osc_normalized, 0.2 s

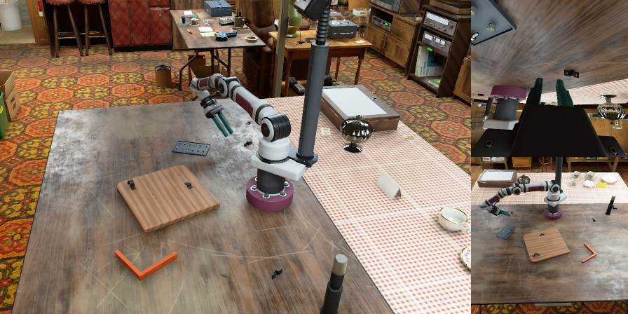R -238 -326 63, 10 72 -69, -99 14 0, 23. Camera 1142 506 932, -74 -42 -52, -51 86 3

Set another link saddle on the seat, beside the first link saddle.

[-0.208, 0.138, -0.026, -0.026, -0.006, -0.198, 0.43]
